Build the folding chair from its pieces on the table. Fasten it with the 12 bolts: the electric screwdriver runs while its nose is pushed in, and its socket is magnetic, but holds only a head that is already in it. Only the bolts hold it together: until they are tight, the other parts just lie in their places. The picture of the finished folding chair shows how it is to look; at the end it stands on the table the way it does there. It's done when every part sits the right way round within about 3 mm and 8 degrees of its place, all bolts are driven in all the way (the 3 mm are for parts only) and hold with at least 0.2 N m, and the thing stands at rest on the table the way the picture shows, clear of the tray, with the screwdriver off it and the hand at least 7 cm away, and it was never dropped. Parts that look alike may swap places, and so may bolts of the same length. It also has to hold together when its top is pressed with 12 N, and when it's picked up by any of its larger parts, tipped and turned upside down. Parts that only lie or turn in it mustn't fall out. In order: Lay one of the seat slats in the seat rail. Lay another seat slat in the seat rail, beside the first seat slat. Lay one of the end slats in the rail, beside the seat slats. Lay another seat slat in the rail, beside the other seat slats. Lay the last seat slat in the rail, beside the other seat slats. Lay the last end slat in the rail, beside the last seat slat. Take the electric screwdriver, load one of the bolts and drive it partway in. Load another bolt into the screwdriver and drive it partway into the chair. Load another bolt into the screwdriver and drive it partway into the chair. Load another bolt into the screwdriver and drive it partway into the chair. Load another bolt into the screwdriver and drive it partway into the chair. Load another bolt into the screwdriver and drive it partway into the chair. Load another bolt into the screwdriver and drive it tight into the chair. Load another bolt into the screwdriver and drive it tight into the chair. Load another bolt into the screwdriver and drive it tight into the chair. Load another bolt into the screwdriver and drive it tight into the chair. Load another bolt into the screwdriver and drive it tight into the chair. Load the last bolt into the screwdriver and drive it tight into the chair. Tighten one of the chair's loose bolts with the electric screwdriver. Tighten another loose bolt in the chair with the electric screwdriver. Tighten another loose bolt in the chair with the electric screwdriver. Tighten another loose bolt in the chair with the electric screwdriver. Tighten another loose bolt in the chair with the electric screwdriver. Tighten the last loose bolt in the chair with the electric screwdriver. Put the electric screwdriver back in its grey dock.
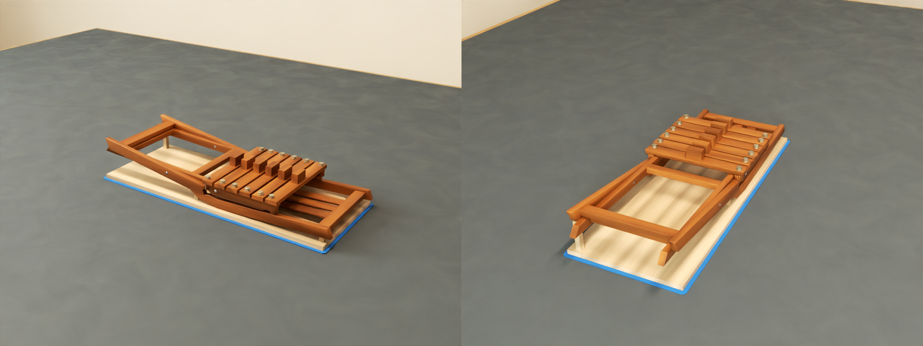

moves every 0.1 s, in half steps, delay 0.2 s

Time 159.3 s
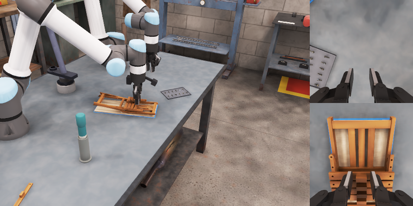C530 R484682561500600500485500401031 L499665621499600500427499568028

R500496500
R500486500
R493472498
R485456492
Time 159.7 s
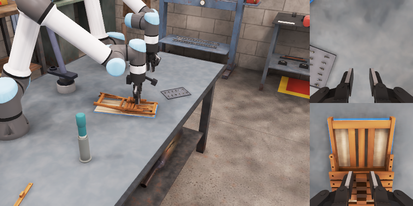C530 R484681561500600500485500401028 L499665621499600500427499568028

R467446477
R442448460
R428452448
R424460437
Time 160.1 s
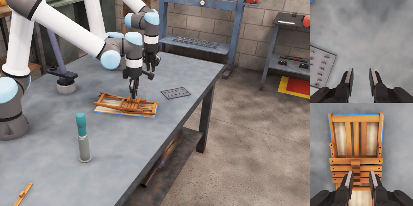C530 R478672557501600500485500401028 L499665621499600500427499568028

R420468432
R420476432499500503500
R423480429
R426482424
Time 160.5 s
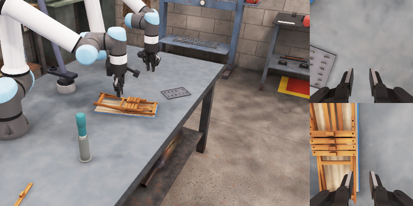C530 R461663544501600501485501401028 L499665621499600500427499568028

R427484421
R430486422
R429490420497500503500
R430492416
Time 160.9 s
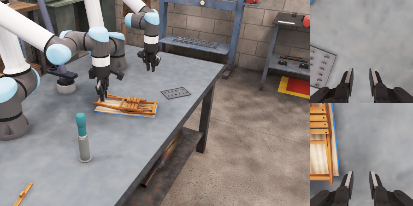C530 R445660527501600501485501401028 L499665621499600500427499568028

R436494416
R439494413
R443498412
R444502409
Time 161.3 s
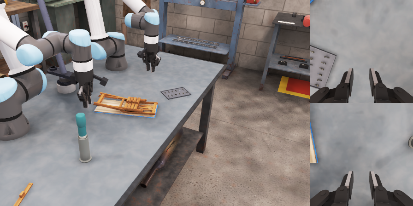C530 R430658509500600501485501401028 L499665621499600500427499568028

R449504410
R447506406
R447508404
R448512401
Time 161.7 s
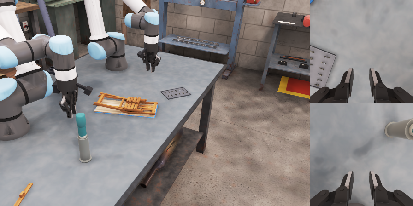C530 R418658490500600502485502401028 L499665621499600500427499568028

R452516402496500501500
R454516399
R456518399
R461522397
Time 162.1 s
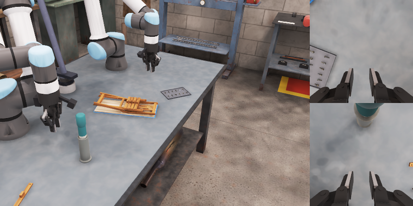C530 R407661469501600501485501401028 L499665621499600500427499568028

R466524398
R468528397
R470532396497500503500
R473534399
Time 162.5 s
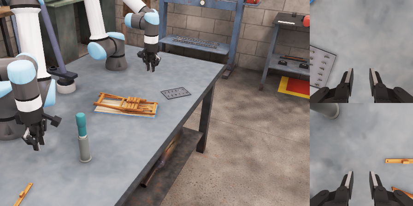C530 R399666447501600502485502401028 L499665621499600500427499568028

R479542406
R484550415
R490552432
R494548458
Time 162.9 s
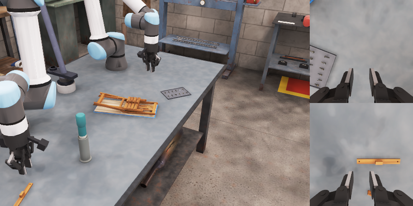C530 R394674427500600502485501401028 L499665621499600500427499568028

R496540476
R498528488
R501516496
R500506500
